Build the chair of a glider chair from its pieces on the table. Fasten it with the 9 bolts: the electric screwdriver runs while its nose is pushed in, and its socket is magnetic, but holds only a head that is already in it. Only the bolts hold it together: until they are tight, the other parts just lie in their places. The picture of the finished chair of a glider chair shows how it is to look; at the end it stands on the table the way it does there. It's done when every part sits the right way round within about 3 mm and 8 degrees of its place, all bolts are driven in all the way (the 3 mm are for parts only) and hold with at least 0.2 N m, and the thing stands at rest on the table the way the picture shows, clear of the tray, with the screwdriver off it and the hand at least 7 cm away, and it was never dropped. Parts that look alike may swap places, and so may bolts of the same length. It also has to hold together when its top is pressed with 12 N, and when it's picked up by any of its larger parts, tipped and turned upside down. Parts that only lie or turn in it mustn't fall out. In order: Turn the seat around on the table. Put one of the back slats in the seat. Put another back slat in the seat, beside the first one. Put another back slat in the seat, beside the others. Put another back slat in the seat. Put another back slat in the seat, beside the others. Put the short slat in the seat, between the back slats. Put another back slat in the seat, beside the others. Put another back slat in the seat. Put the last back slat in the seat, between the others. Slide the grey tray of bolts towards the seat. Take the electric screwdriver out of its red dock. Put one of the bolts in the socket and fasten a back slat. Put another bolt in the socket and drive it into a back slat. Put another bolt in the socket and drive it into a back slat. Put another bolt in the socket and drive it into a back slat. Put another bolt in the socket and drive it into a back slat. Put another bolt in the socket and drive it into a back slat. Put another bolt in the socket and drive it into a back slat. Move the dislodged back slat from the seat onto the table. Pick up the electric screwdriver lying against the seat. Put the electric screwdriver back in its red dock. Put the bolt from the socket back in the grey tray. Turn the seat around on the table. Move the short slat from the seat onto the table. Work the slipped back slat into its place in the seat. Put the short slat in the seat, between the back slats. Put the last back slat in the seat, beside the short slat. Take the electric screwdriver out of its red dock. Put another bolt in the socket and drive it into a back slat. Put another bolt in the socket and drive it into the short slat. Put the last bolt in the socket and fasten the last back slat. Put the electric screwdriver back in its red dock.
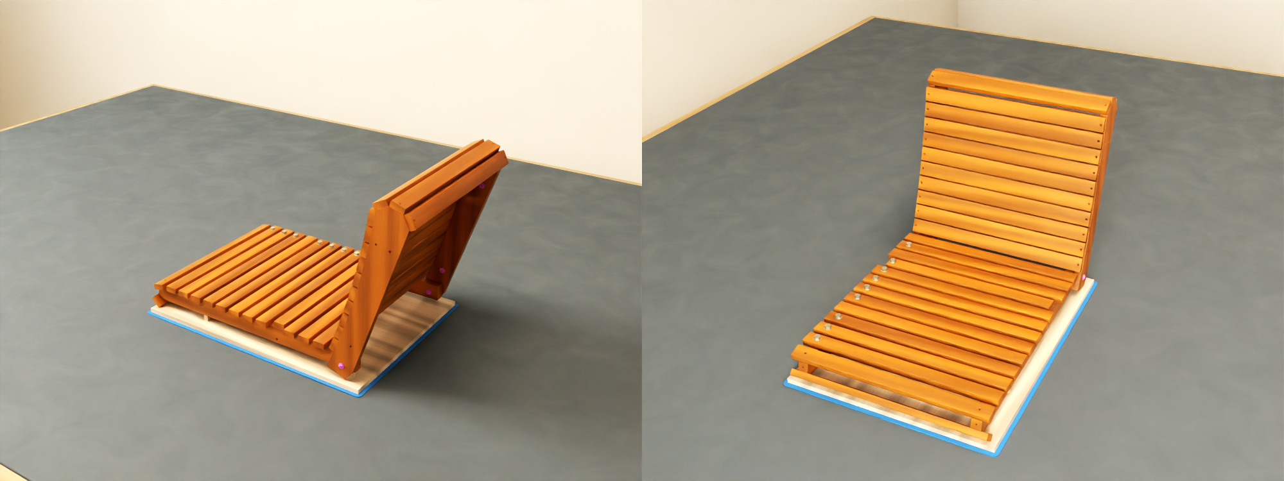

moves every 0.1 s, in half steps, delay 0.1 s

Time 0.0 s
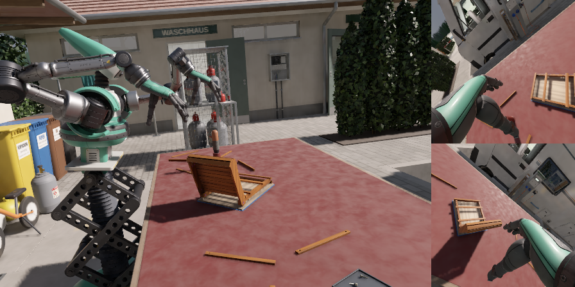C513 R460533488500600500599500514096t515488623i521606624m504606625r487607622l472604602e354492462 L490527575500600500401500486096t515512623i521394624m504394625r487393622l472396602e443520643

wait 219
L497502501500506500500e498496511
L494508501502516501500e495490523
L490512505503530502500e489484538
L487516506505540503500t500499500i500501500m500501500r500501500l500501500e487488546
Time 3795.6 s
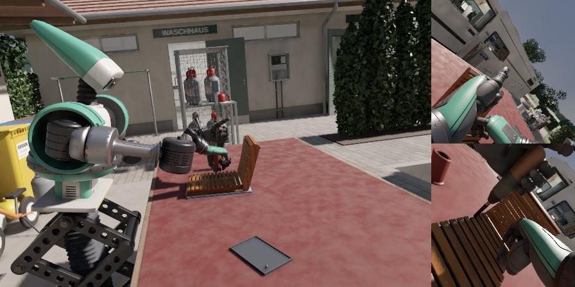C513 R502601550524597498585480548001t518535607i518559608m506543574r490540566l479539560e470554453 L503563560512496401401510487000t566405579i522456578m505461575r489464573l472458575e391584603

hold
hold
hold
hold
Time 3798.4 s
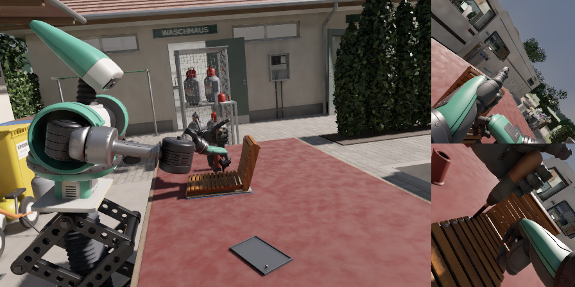C513 R502601550524597498585480548001t518535607i518559608m506543574r490540566l479539560e470554453 L503564560512497401401510487000t566405579i522456578m505461575r489464573l472458575e391584603

hold
hold
hold
hold
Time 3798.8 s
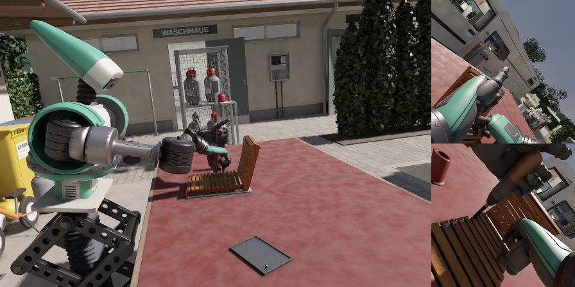C513 R502601550524597498585480548001t518535607i518559608m506543574r490540566l479539560e470554453 L503564560512497401401510487000t566405579i522456578m505461575r489464573l472458575e391584603

hold
hold
hold
hold
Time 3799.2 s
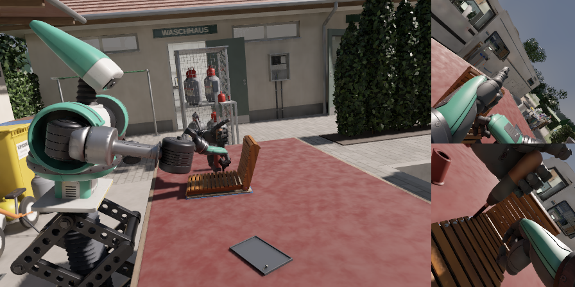C513 R502601550524597498585480548001t518535607i518559608m506543574r490540566l479539560e470554453 L503564560512497401401510487000t566405579i522456578m505461575r489464573l472458575e391584603

hold
hold
hold
hold
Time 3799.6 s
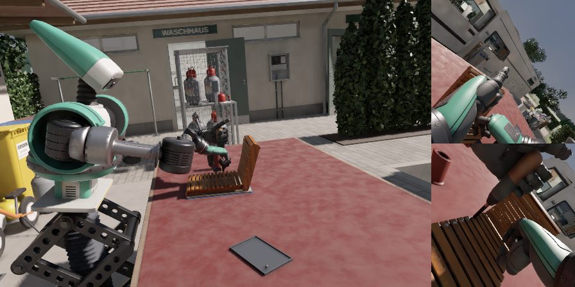C513 R502601550524597498585480548001t518535607i518559608m506543574r490540566l479539560e470554453 L503564560512497401401510487000t566405579i522456578m505461575r489464573l472458575e391584603

hold
hold
hold
hold
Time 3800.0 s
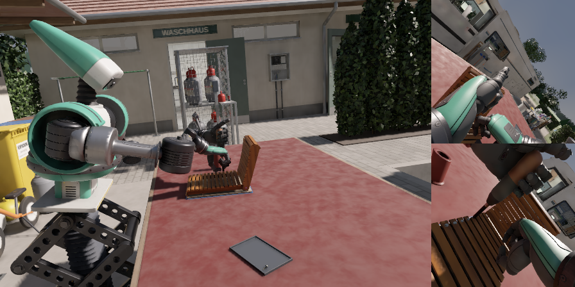C513 R502601550524597498585480548001t518535607i518559608m506543574r490540566l479539560e470554453 L503564560512497401401510487000t566405579i522456578m505461575r489464573l472458575e391584603

hold
hold
hold
hold
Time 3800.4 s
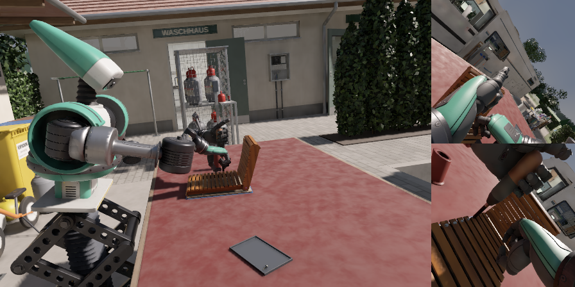C513 R502601550524597498585480548001t518535607i518559608m506543574r490540566l479539560e470554453 L503564560512497401401510487000t566405579i522456578m505461575r489464573l472458575e391584603

hold
hold
hold
hold
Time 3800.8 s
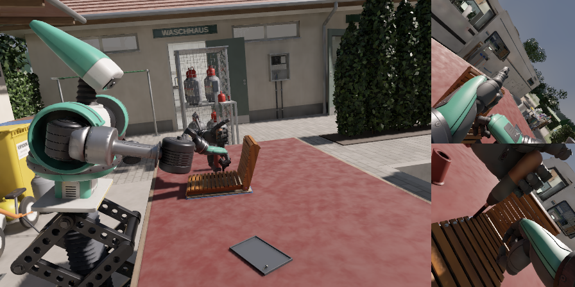C513 R502601550524597498585480548001t518535607i518559608m506543574r490540566l479539560e470554453 L503564560512497401401510487000t566405579i522456578m505461575r489464573l472458575e391584603

hold
hold
hold
hold
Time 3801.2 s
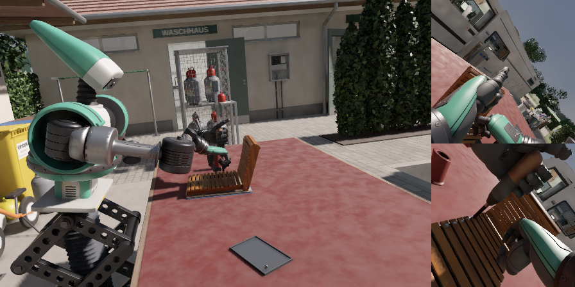C513 R502601550524597498585480548001t518535607i518559608m506543574r490540566l479539560e470554453 L503564560512497401401510487000t566405579i522456578m505461575r489464573l472458575e391584603

hold
hold
hold
hold
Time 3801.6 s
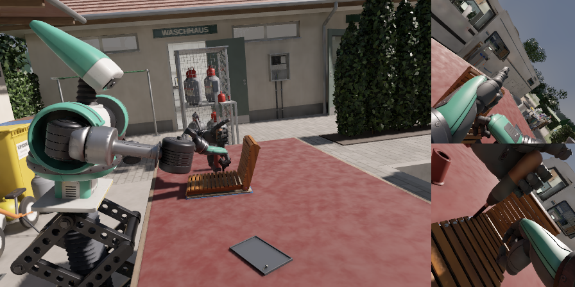C513 R502601550524597498585480548001t518535607i518559608m506543574r490540566l479539560e470554453 L503564560512497401401510487000t566405579i522456578m505461575r489464573l472458575e391584603

hold
hold
hold
hold
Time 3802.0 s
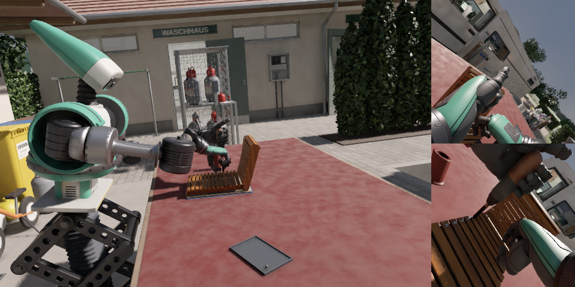C513 R502601550524597498585480548001t518535607i518559608m506543574r490540566l479539560e470554453 L503564560512497401401510487000t566405579i522456578m505461575r489464573l472458575e391584603

hold
hold
hold
hold
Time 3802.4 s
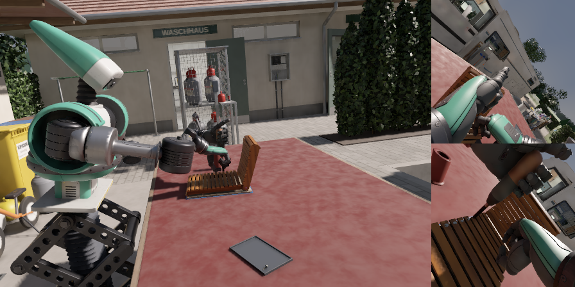C513 R502601550524597498585480548001t518535607i518559608m506543574r490540566l479539560e470554453 L503564560512497401401510487000t566405579i522456578m505461575r489464573l472458575e391584603

hold
hold
hold
hold
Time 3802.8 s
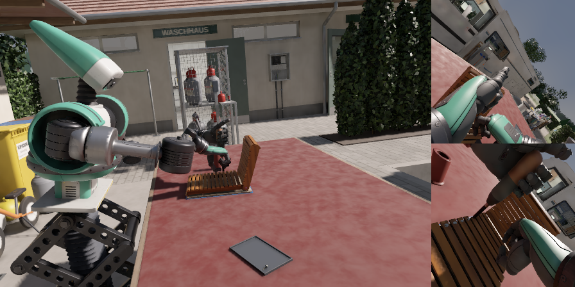C513 R502601550524597498585480548001t518535607i518559608m506543574r490540566l479539560e470554453 L503564560512497401401510487000t566405579i522456578m505461575r489464573l472458575e391584603

hold
hold
hold
hold
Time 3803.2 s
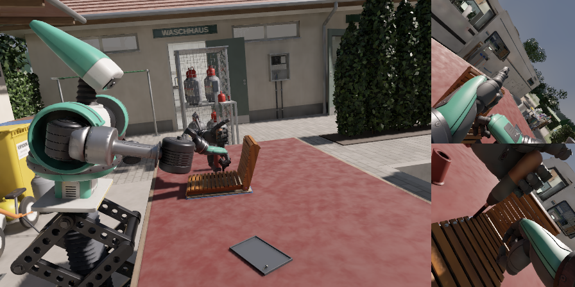C513 R502601550524597498585480548001t518535607i518559608m506543574r490540566l479539560e470554453 L503564560512497401401510487000t566405579i522456578m505461575r489464573l472458575e391584603

hold
hold
hold
hold
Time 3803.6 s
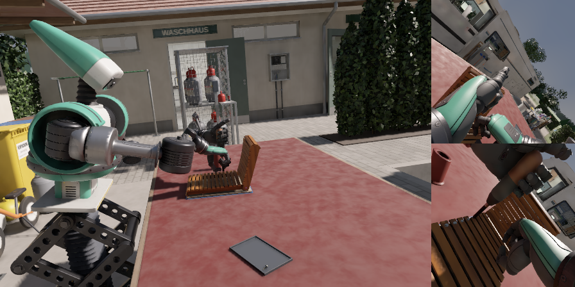C513 R502601550524597498585480548001t518535607i518559608m506543574r490540566l479539560e470554453 L503564560512497401401510487000t566405579i522456578m505461575r489464573l472458575e391584603

hold
hold
hold
hold
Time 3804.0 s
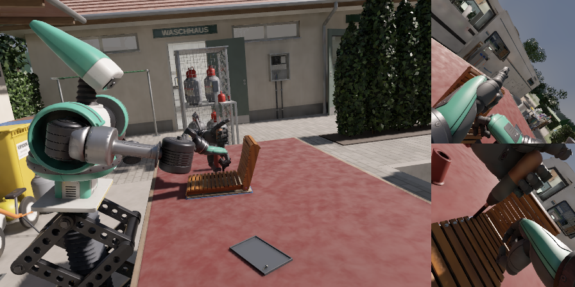C513 R502601550524597498585480548001t518535607i518559608m506543574r490540566l479539560e470554453 L503564560512497401401510487000t566405579i522456578m505461575r489464573l472458575e391584603

hold
hold
hold
hold
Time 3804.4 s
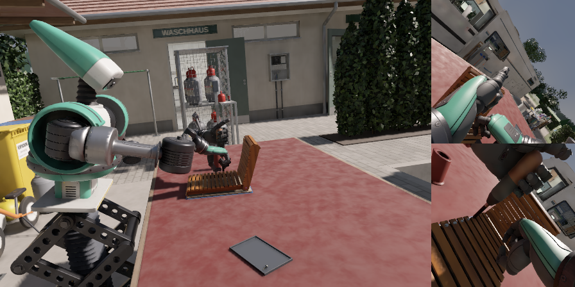C513 R502601550524597498585480548001t518535607i518559608m506543574r490540566l479539560e470554453 L503564560512497401401510487000t566405579i522456578m505461575r489464573l472458575e391584603

hold
hold
hold
hold
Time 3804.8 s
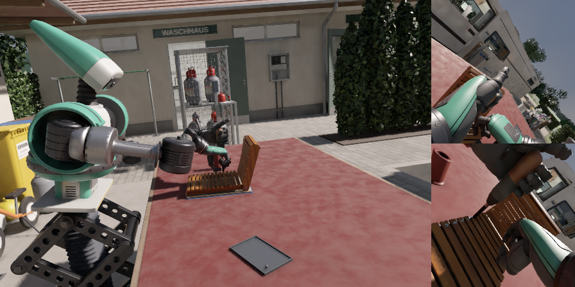C513 R502601550524597498585480548001t518535607i518559608m506543574r490540566l479539560e470554453 L503564560512497401401510487000t566405579i522456578m505461575r489464573l472458575e391584603

hold
hold
hold
hold
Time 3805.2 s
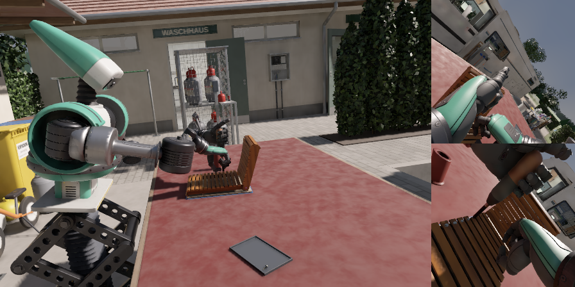C513 R502601550524597498585480548001t518535607i518559608m506543574r490540566l479539560e470554453 L503564560512497401401510487000t566405579i522456578m505461575r489464573l472458575e391584603

hold
hold
hold
hold
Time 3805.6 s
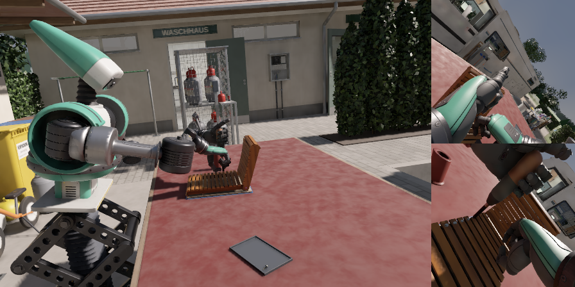C513 R502601550524597498585480548001t518535607i518559608m506543574r490540566l479539560e470554453 L503564560512497401401510487000t566405579i522456578m505461575r489464573l472458575e391584603

hold
L500500500497500501500
L500500500496500499500
L500502500
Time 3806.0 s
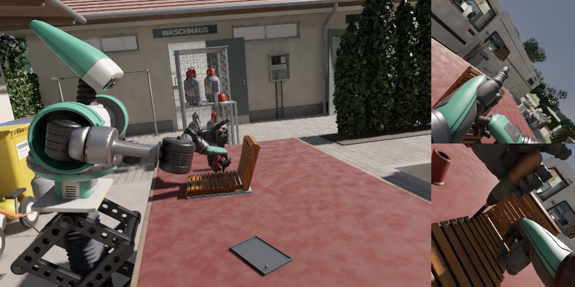C513 R502601550524597498585480548001t518535607i518559608m506543574r490540566l479539560e470554453 L503564560512496401401510487000t566405579i522456578m505461575r489464573l472458575e391584602

L500504500
R500500500 L500506500
L501508498497500501500
L501510498r500499495
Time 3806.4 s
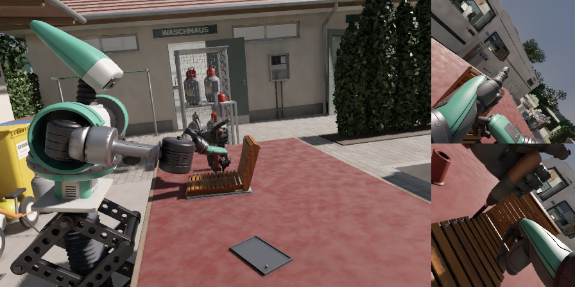C513 R502601550524597498585480548001t518535607i518559608m506543574r490540566l479539560e470554453 L503564560512496401401510487000t566405579i522456578m505461575r489464573l472458575e391585602

L501510498
L500508500
hold
hold
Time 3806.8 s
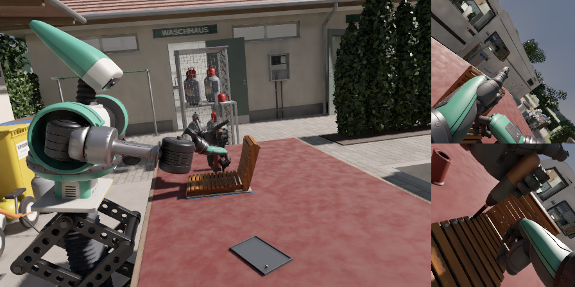C513 R502601549524597498585480548001t518535607i518559608m506543574r490540566l479539560e470554453 L503565560513496401401510487000t567406579i522456578m505461575r489464573l472458575e391585602

hold
hold
hold
hold
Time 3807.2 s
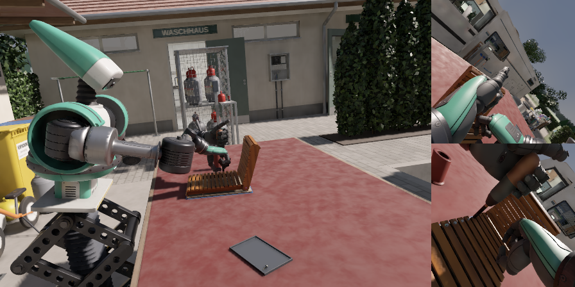C513 R502601549524597498585480548001t518535607i518559608m506543574r490540566l479539560e470554453 L503565560513496401401510487000t567406579i522456578m505461575r489464573l472458575e391585602

L500506500
hold
hold
hold
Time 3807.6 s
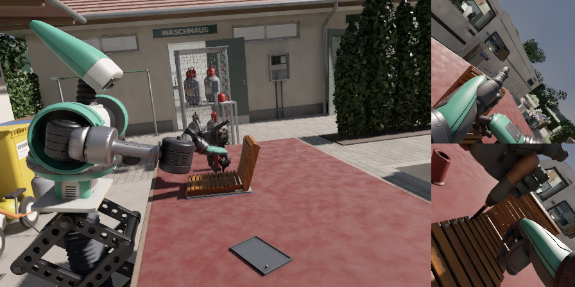C513 R502601550524597498585480548001t518535607i518559608m506543574r490540566l479539560e470554453 L503565560513496401401510487000t567406579i522456578m505461575r489464573l472458575e391585602

hold
hold
hold
hold
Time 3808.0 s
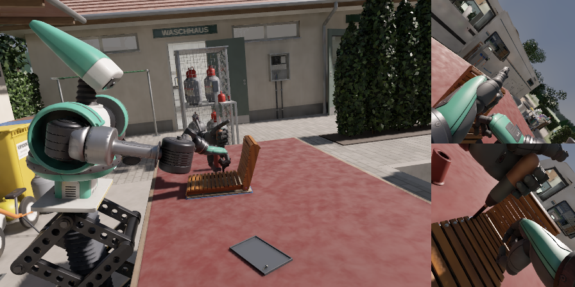C513 R502601550524597498585480548001t518535607i518559608m506543574r490540566l479539560e470554453 L503565560513496401401510487000t567406579i522456578m505461575r489464573l472458575e391585602

hold
hold
hold
hold
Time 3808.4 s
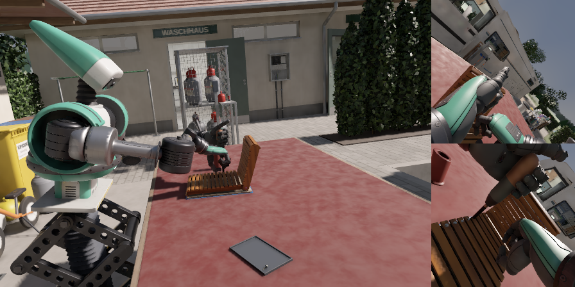C513 R502601550524597498585480548001t518535607i518559608m506543574r490540566l479539560e470554453 L503565560513496401401510487000t567406579i522456578m505461575r489464573l472458575e391585602

L501506498
hold
hold
hold
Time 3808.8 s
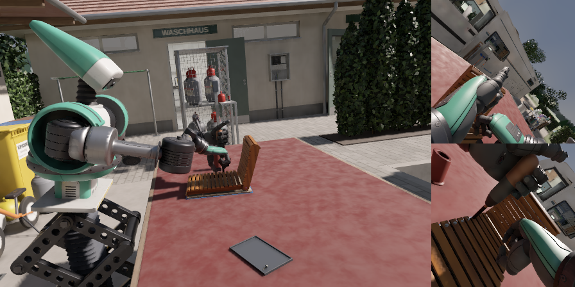C513 R502601550524597498585480548001t518535607i518559608m506543574r490540566l479539560e470554453 L503566560513496401401510487000t567406579i522456578m505461575r489464573l472458575e391585602

hold
hold
L500504500
hold
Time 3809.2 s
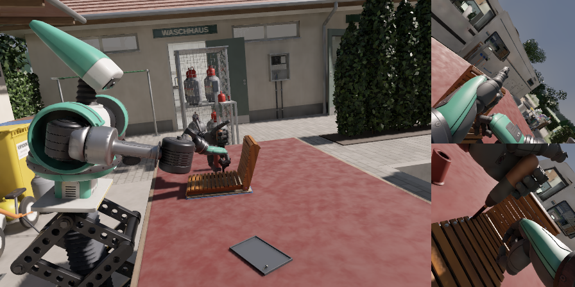C513 R502601550524597498585480548001t518535607i518559608m506543574r490540566l479539560e470554453 L504566560513496401401510487000t567406579i522456578m505461575r489464573l472458575e391585602

L500504500496500499500
hold
hold
hold
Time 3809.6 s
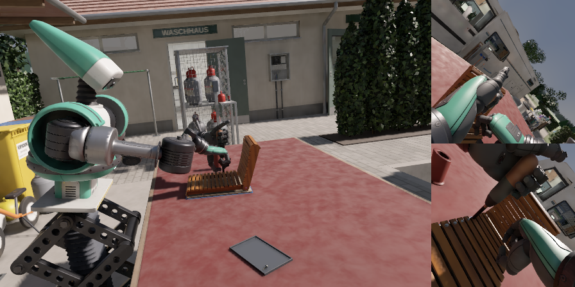C513 R502601550524597498585480548001t518535607i518559608m506543574r490540566l479539560e470554453 L503566560513496401401510487000t567406579i522456578m505461575r489464573l472458575e391586601

hold
Lm500499495
hold
hold
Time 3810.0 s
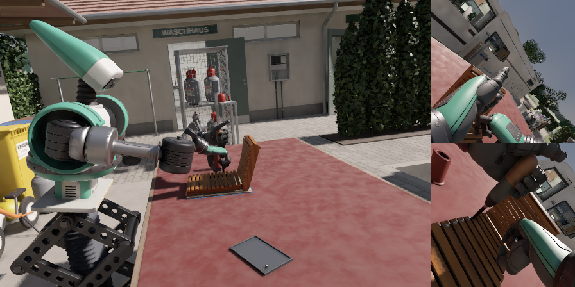C513 R502601550524597498585480548001t518535607i518559608m506543574r490540566l479539560e470554453 L503566560513496401401510487000t567406579i522456578m505461575r489464573l472458575e391586601

hold
Lm500499494
Lr500500495
hold
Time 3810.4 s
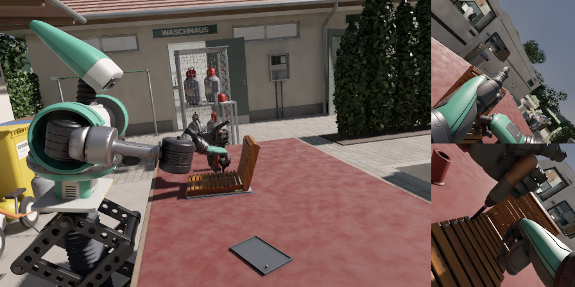C513 R502601550524597498585480548001t518535607i518559608m506543574r490540566l479539560e470554453 L503566560513496401401510486000t567406579i522456578m505461575r489464573l472458575e390586601

hold
hold
L501504498
L501508498
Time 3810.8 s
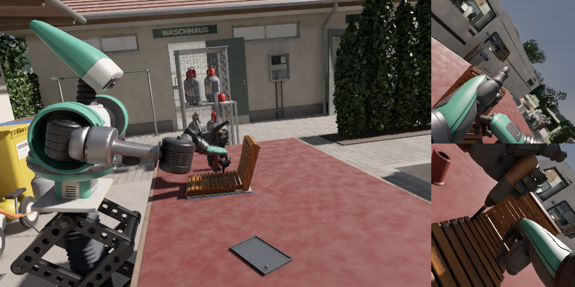C513 R502601550524597498585480548001t518535607i518559608m506543574r490540566l479539560e470554453 L503566560513496401401510487000t567406579i522456577m505461575r489464573l472458575e391586601

L501510498
hold
L501508498
hold
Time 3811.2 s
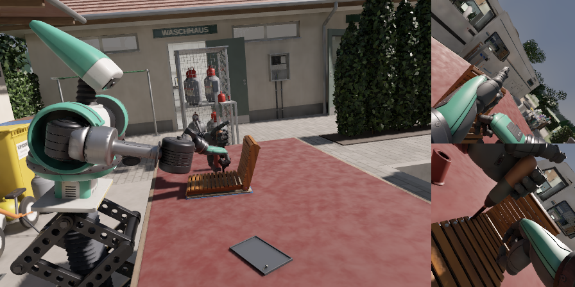C513 R502601550524597498585480548001t518535607i518559608m506543574r490540566l479539560e470554453 L503566560513496401401510487000t567406579i522456577m505461575r489464573l472458575e391586601

hold
hold
hold
hold
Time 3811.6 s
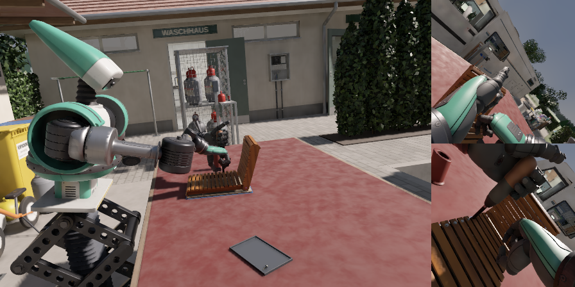C513 R502601549524597498585480548001t518535607i518559608m506543574r490540566l479539560e470554453 L503566560513496401401510487000t567406579i522456577m505461575r489464573l472458575e391586601

hold
L500508500
hold
Li500500496
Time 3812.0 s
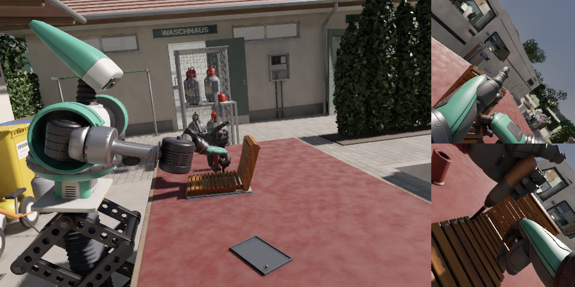C513 R502601549524597498585480548001t518535607i518559608m506543574r490540566l479539560e470554453 L503566560513496401401510487000t567406579i522456577m505461575r489464573l472458575e391586601

hold
hold
hold
hold
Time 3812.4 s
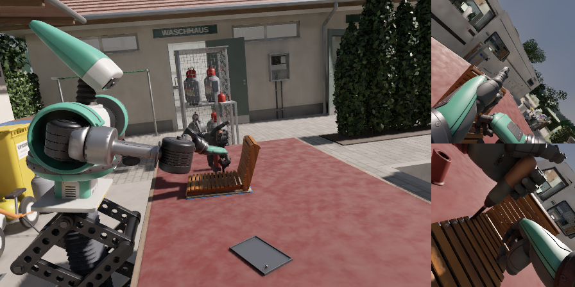C513 R502601549524597498585480548001t518535607i518559608m506543574r490540566l479539560e470554453 L503566560513496401401511487000t567406579i522456577m505461575r489464573l472458575e391586601

hold
hold
hold
hold
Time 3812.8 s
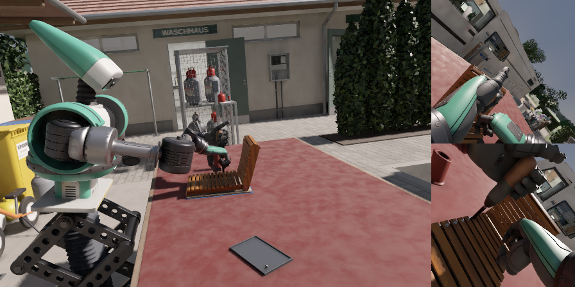C513 R502601549524597498585480548001t518535607i518559608m506543574r490540566l479539560e470554453 L503566560513496401401510487000t567406579i522456577m505461575r489464573l472458575e391586601

hold
L501506498
L500496500497500501500
L500482500499500502500
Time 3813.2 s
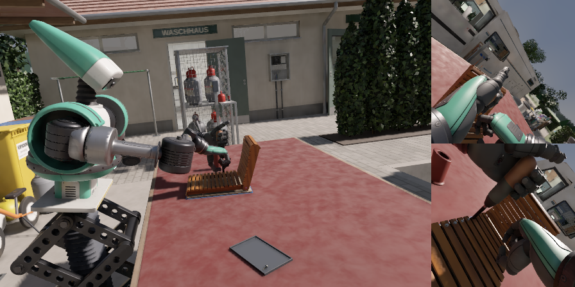C513 R502601549524597498585480548001t518535607i518559608m506543574r490540566l479539560e470554453 L503566560513496401401510487000t567406579i522456577m505461575r489464573l472458575e391586601

L500474500
L498468499498500499500e501486513
L497472501
L498484499
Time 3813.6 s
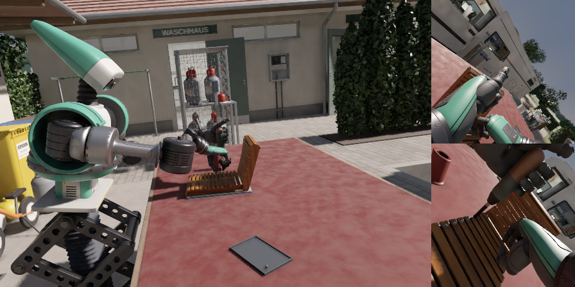C513 R502601550524597498586480548001t518535607i518559608m506543574r490540566l479539560e470554453 L504563560513496401401510487000t566405579i522456577m505461575r489464573l472458575e391584603

hold
hold
hold
hold
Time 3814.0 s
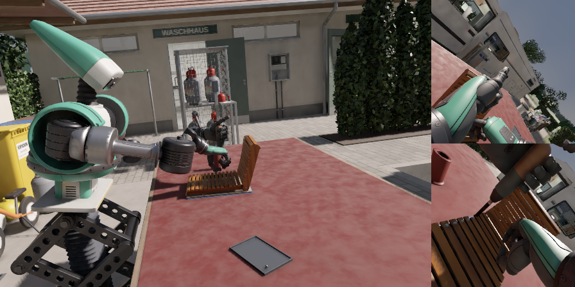C513 R502601550524597498585480548001t518535607i518559608m506543574r490540566l479539560e470554453 L503561560513496401401510487000t566405579i522456577m505461575r489464573l472458575e391583604

hold
hold
hold
hold
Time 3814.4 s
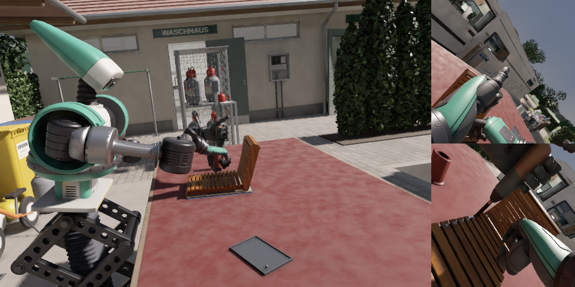C513 R502601550524597498585480548001t518535607i518559608m506543574r490540566l479539560e470554453 L503561560513496401401510487000t566405579i522456577m505461575r489464573l472458575e391583604

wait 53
R501500491 L498496499
R504500476500502500500 L498492499
R505502456502504501500 L498486499
R508504436502508504500 L498484499
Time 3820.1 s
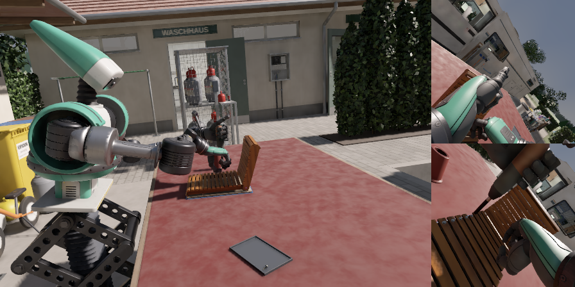C513 R503601547524597498586480547001t518535607i518559608m506543574r490540566l479539560e470554451 L503560560513496401401510487000t566405579i522456577m505461575r489464573l472458575e391583604

R512506419504510505500e503500426 L498482499
R516506406504510505500 L500480500
R519506395504510505500 L500480500
R517506389503512507500e486496400 L500482500
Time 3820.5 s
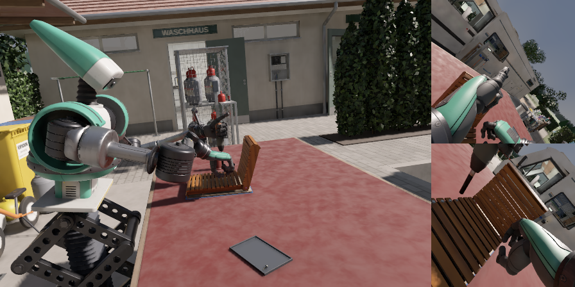C513 R505602530521598499589481541001t518535607i518559608m506543574r490540566l479539560e470555437 L503557560513496401401510487000t566405579i522456577m505461575r489464573l472458575e391582605

R517506387503512507500t500504500i501494500 L500482500
R518504388504512505500 L500482500500498500500
R518508388504512505500e467490404 L498486499
R517508389503512507500t500503499i501496499 L498488499
